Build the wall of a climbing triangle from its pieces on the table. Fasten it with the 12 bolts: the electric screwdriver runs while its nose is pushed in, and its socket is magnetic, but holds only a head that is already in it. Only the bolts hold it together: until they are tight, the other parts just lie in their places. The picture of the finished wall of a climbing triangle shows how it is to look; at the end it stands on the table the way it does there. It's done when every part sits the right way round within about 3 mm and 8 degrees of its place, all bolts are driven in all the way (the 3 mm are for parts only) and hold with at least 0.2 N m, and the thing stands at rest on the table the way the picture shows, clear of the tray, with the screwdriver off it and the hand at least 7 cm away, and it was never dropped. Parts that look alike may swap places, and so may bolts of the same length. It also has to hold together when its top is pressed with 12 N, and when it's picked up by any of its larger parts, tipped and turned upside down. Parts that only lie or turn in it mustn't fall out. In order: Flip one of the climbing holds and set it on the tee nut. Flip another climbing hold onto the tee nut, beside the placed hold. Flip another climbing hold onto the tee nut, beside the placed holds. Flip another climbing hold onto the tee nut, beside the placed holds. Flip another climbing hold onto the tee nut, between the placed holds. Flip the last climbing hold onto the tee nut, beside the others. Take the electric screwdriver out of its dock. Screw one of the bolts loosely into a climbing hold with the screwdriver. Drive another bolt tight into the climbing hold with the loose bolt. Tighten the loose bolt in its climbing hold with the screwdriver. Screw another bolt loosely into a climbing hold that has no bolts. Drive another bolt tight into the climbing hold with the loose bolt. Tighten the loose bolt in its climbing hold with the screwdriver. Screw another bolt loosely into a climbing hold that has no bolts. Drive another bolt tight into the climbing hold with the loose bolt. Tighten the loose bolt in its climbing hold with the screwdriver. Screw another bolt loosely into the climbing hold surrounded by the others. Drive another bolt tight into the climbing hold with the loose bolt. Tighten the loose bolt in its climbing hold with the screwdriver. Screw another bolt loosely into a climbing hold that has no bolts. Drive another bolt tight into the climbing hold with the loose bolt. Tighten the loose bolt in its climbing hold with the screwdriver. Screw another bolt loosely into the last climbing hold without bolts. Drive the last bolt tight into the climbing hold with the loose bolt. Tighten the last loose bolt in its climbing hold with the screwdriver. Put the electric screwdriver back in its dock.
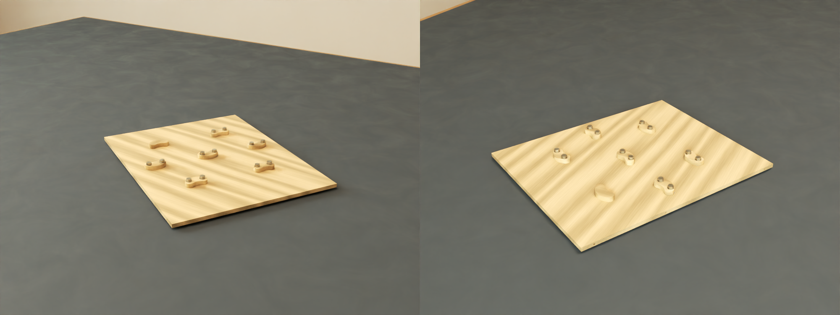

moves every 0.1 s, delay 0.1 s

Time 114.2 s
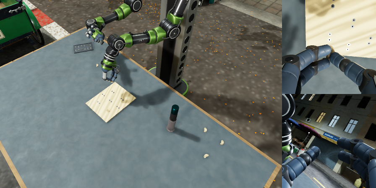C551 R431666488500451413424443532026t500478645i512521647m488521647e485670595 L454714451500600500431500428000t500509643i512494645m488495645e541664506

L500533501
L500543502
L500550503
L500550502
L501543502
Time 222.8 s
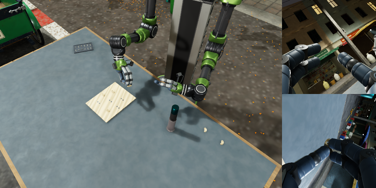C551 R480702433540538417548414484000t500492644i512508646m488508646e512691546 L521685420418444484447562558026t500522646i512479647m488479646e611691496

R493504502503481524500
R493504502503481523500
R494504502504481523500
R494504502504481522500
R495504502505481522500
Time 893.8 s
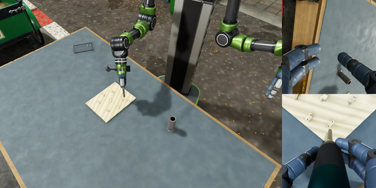C551 R472707435498600499494501600022t500479645i512518646m488518646e507667532 L651682394468584455449445434026t500522646i512479647m488479647e623668493

R495503498
R495503498
R496503499
R497502499
R498502499
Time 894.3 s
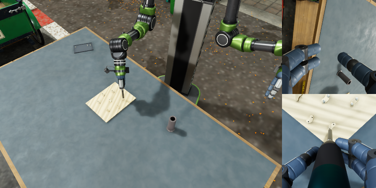C551 R471709435499600499494501600022t500479645i512518646m488518646e507667531 L651682394468584455449445434026t500522646i512479647m488479647e623668493

R499501500
R501500501
R501499502
R500499503
R498499502
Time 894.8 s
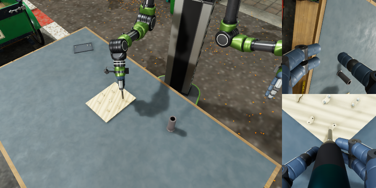C551 R470710434498600499494501600022t500479645i512518646m488518646e507666530 L651682394468584455449445434026t500522646i512479647m488479647e623668493

R498499501
R499499500
R501499500
R502499502
R501499503
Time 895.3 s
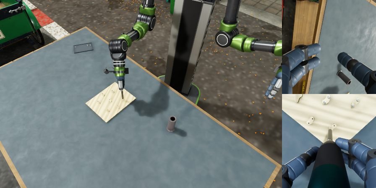C551 R470710434498600499494501600022t500479645i512518646m488518646e506666530 L651682394468584455449445434026t500522646i512479647m488479647e623668493

R499498503
R497498500
R499499499
R501499498
R502500500
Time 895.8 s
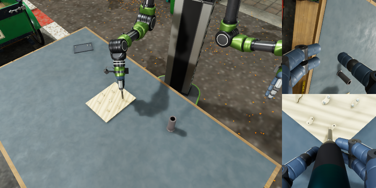C551 R470710434498600499494501600022t500479645i512518646m488518646e506666530 L651682394468584455449445434026t500522646i512479647m488479647e623668493

R501501502
hold
R499500503
hold
hold
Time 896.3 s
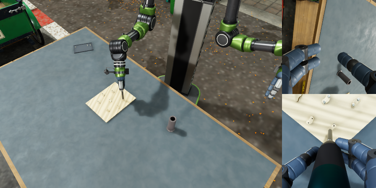C551 R470711434498600499494501600022t500479645i512518646m488518646e507667531 L651682394468584455449445434026t500522646i512479647m488479647e623668493

hold
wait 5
R500499500
R499501500
R500501500
R501500501
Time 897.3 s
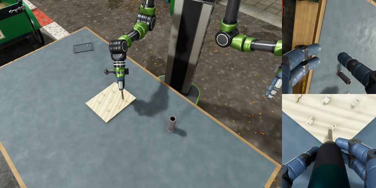C551 R470711434498600499494501600022t500479645i512518646m488518646e507666531 L651682394468584455449445434026t500522646i512479647m488479647e623668493

R501499502
R500499503
R499499502
R498499501
R500499500
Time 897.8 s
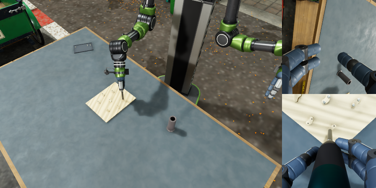C551 R470712434498600499494501600022t500479645i512518646m488518646e507667531 L651682394468584455449445434026t500522646i512479647m488479647e623668493

R502499500
R502499501
R501499503
R499499503
R497499501
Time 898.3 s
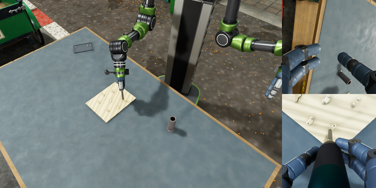C551 R470712434498600499494501600022t500479645i512518646m488518646e507667531 L651682394468584455449445434026t500522646i512479647m488479647e623668493

R498499499
R501499499
R502499501
R502499503
R501499503
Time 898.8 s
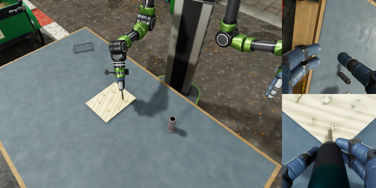C551 R470712434498600499494501600021t500479645i512518646m488518646e507666530 L651682394468584455449445434026t500522646i512479647m488479647e623668493

R500500502
R499500501
hold
hold
hold
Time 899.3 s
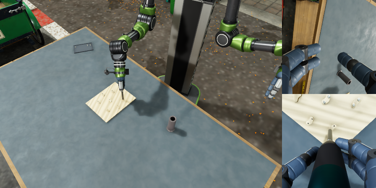C551 R470712434498600499494501600021t500479645i512518646m488518646e507667531 L651682394468584455449445434026t500522646i512479647m488479647e623668493

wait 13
R500500501
R500501501
R500503501
R500505501
R500506502
R500506502
hold
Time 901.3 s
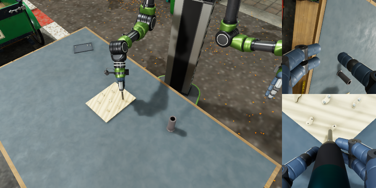C551 R470712434498600499494501600021t500479645i512518646m488518646e507666531 L652682394468584455449445434026t500522646i512479647m488479647e623668493

hold
hold
hold
hold
hold
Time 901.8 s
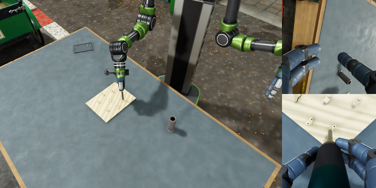C551 R470713434498600499494501600021t500479645i512518646m488518646e507667531 L651682394468584455449445434026t500522646i512479647m488479647e623668493

hold
R500504501
hold
hold
R500503502
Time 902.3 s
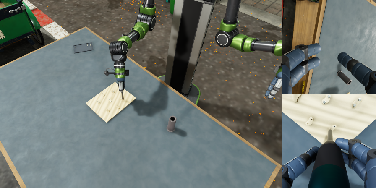C551 R470713434498600499494501600021t500479645i512518646m488518646e507666531 L652682394468584455449445434026t500522646i512479647m488479647e623668493

hold
hold
hold
hold
R500501502
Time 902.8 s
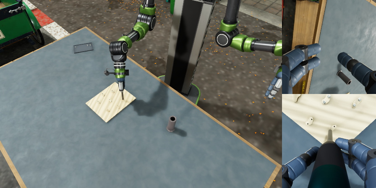C551 R470713434498600499494501600021t500479645i512518646m488518646e507667531 L651682394468584455449445434026t500522646i512479647m488479647e623668493

R500499502
hold
hold
hold
hold
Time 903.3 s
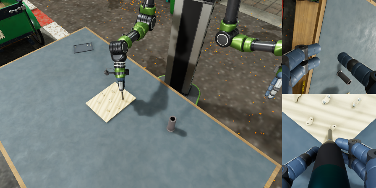C551 R470712434498600499494501600021t500479645i512518646m488518646e507667531 L651682394468584455449445434026t500522646i512479647m488479647e623668493

hold
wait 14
R497501503500500497500
R489502505498500490500
R480503508495500481500
R470506510493500472500
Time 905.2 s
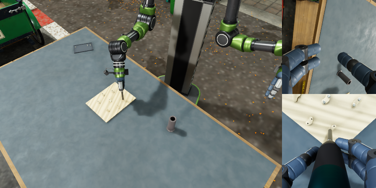C551 R469712435501600498494502600021t500479645i512517646m488518646e506666531 L652682394468584455449445434026t500522646i512479647m488479647e623668493

R466506512492500468500
R467506511492500469500
R473502510493500474500i500484494
R482495507495500483500
R489489507
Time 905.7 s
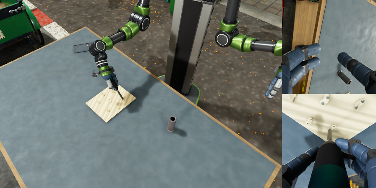C551 R459714438537592488497514599021t500479645i512517646m488518646e495664527 L651682394468584455449445434026t500522646i512479647m488479647e623668493

R491487511499502497500
R487488520501505501500
R480491531503508502500
R473492542504510503500
R468490549505512504500
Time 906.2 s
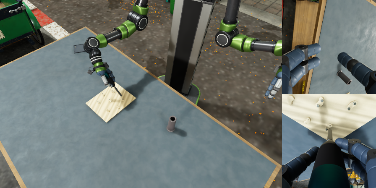C551 R454711443542590485502516599021t500479645i512518646m488518646e493664529 L651682394468584455449445434026t500522646i512479647m488479647e623668493

R464489553505514504500
R462488556505514505500
R462489558505514505500
R462490559505514505500
R462491559506515504500
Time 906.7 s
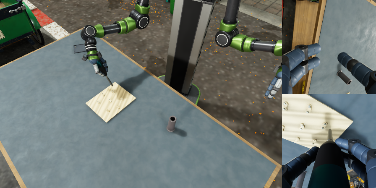C551 R440707463535592484518510598021t500479645i512518646m488518646e496666537 L651681394468584455449445434026t500522646i512479647m488479647e623668493

R462492559506515504500
R462493559506515504500
R462494558506514505500
R462494558506514505500
R462495557506514505500
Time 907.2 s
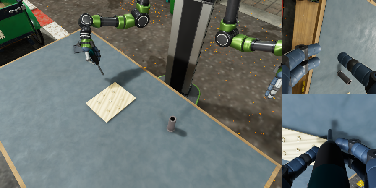C551 R426705485526595484537505593021t500479645i512518646m488518646e497667543 L651681394468584455449445434026t500522646i512479647m488479647e623668493

R462495557505515505500
R462496556505515505500
R462497555505515505500
R462499555506514505500
R462500554506514505500
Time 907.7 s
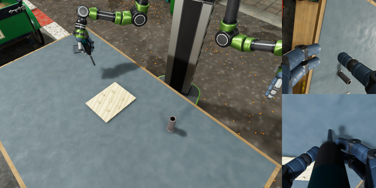C551 R411704507518597486554502584021t500479645i512518646m488518646e494666546 L651681394468584455449445434026t500522646i512479647m488479647e623668493

R462500554506514505500
R462501553505515504500
R461502553505515505500
R462504553505515505500
R462505553506515505500
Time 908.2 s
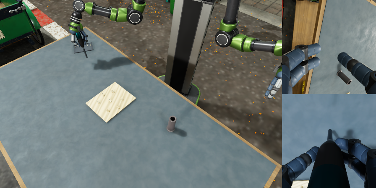C551 R396705528510599490569500572021t500479645i512518646m488518646e488665550 L651681394468584455449445434026t500522646i512479647m488479647e623668493

R462506553506515505500
R461506553506514505500
R462506552505514505500
R463506549505513505500
R467506545505513504500
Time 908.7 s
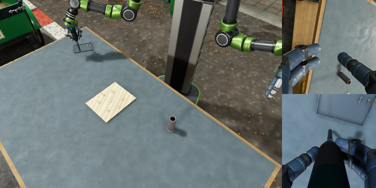C551 R381708549503600496582500557021t500479645i512518646m488518646e479662554 L651681394468584455449445434026t500522646i512479647m488479647e623668493

R473505537504510504500
R480502527503508503500
R488500516
hold
hold
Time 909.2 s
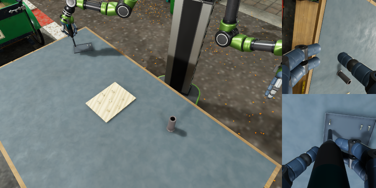C551 R370710562499600501589501546021t500479645i512517646m488518646e472658557 L651681394469584455449445434026t500522646i512479647m488479647e623668493

hold
hold
hold
hold
hold
hold
hold
hold
hold
hold
hold
hold
hold
hold
hold
hold
hold
hold
Ri500483493
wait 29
R501501502500501500500
R500505506500502500500
R500509507
